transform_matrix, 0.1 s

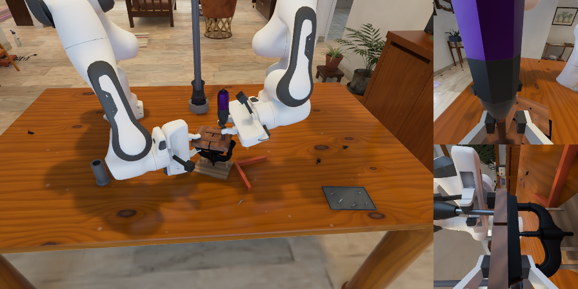R 446 -9 133, -39 92 0, 0 0 -100, 34. L 451 77 202, 15 -98 -14, -99 -16 6, 26. Camera 1118 3 669, -78 6 -63, 7 100 1
right matrix: 0.919 0.002 -0.395 0.446 0.395 -0.003 0.919 -0.009 0.000 -1.000 -0.003 0.133; gripper: 0.034
left matrix: 0.078 -0.986 0.147 0.451 -0.125 -0.156 -0.980 0.077 0.989 0.058 -0.135 0.202; gripper: 0.026

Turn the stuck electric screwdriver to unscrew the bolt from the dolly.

right matrix: 0.919 0.005 -0.394 0.446 0.394 -0.003 0.919 -0.010 0.003 -1.000 -0.005 0.133; gripper: 0.000
left matrix: 0.053 -0.995 -0.086 0.452 -0.135 0.079 -0.988 0.077 0.989 0.064 -0.130 0.202
